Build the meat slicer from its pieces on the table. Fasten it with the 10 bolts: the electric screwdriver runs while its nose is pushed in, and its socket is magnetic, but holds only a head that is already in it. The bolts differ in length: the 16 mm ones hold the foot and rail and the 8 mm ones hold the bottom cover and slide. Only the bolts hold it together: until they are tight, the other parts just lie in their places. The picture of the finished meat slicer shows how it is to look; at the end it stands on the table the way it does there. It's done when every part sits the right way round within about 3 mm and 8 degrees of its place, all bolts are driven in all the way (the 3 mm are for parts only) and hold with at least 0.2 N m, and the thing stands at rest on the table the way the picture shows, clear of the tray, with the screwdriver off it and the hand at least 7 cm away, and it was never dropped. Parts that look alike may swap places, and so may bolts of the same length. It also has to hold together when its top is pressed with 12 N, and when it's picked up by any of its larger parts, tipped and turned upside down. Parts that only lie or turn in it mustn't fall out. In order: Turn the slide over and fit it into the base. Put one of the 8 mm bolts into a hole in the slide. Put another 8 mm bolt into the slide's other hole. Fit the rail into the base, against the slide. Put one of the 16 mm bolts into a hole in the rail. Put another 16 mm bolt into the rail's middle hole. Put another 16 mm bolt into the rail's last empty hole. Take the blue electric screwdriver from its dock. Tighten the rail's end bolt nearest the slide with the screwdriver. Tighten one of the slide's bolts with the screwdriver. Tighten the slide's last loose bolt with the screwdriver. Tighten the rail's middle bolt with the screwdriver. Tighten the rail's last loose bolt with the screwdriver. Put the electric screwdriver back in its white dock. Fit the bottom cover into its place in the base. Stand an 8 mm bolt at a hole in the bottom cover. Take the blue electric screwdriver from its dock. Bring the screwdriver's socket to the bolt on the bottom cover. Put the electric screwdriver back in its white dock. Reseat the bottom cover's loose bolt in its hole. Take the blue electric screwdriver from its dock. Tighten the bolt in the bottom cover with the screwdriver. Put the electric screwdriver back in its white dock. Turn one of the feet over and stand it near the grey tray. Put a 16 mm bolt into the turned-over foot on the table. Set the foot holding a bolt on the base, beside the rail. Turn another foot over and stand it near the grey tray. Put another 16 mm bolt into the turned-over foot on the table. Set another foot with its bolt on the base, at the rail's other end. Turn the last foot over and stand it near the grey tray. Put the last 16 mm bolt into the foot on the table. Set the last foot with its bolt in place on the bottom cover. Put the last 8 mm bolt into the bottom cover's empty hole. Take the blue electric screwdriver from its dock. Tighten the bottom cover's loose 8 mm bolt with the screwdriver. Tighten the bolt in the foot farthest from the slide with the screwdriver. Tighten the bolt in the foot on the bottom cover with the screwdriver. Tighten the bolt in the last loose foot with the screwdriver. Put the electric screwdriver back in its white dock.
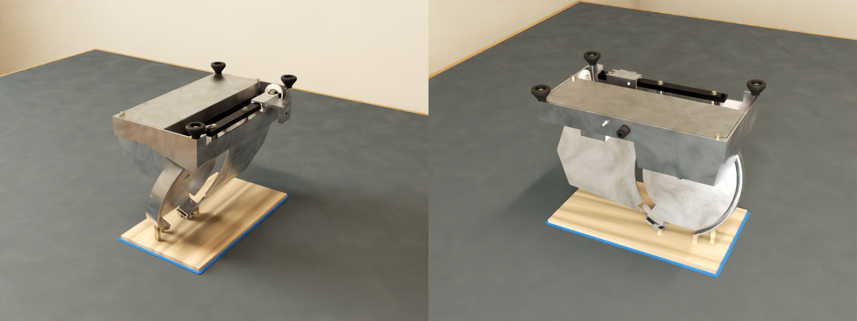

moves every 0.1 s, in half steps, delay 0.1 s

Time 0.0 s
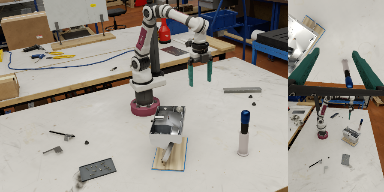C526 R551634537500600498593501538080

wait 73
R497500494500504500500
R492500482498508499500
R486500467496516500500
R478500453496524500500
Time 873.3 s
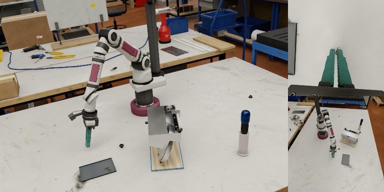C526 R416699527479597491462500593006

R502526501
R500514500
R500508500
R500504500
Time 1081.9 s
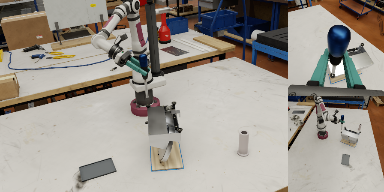C526 R495616536579555472466500406030

R499518502
R499526502
R499528502
R499526502
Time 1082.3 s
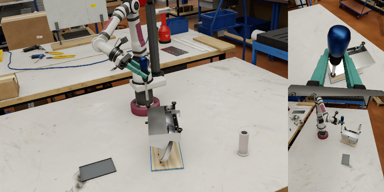C526 R495620537579555472466500406030

R500520500
R500512500
R500508500
R501504498
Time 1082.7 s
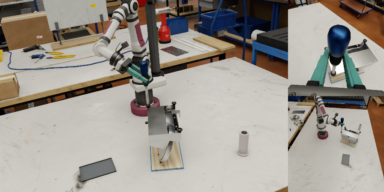C526 R495624537579555472466500406030

R501504498
hold
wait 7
R500504500
hold
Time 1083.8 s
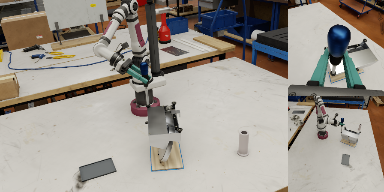C526 R495625537579555472466500406030

hold
R500504500
hold
hold
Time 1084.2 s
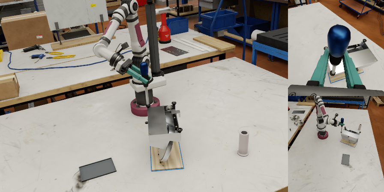C526 R495625536579555471466499406030

R502504501
R502506501
hold
R500504500
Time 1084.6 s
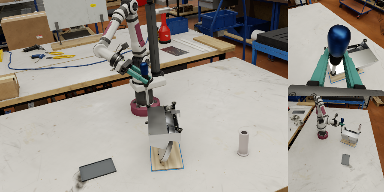C526 R495625537579555472466500406030

hold
hold
R500504500
hold
hold
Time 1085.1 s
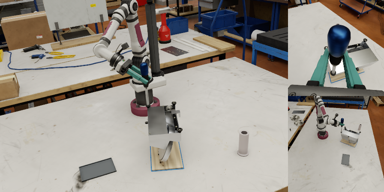C526 R495625537579555472466500406030

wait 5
R500504500
R500506500
hold
hold
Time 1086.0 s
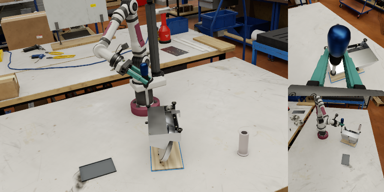C526 R495626537579555472466500406030

hold
hold
hold
hold
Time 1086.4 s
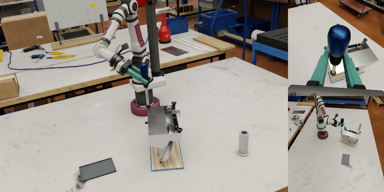C526 R495626537579555472466500406030

hold
R502506501
hold
hold
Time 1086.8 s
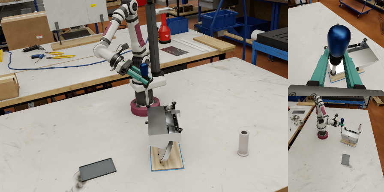C526 R495626537579555472466500406030

hold
hold
hold
hold
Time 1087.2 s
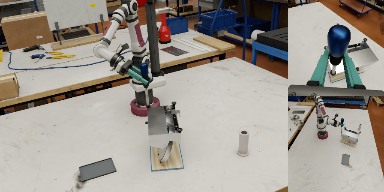C526 R495626537579555472466500406030

R500504500
hold
hold
R501506498
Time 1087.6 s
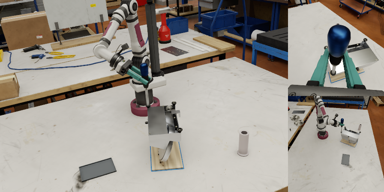C526 R495626537579555472466500406030

hold
R500504500
hold
hold
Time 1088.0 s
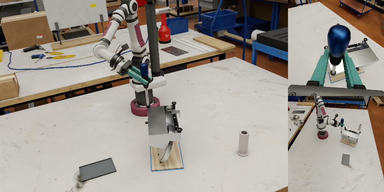C526 R495626537579555472466500406030

hold
hold
R502506501
hold
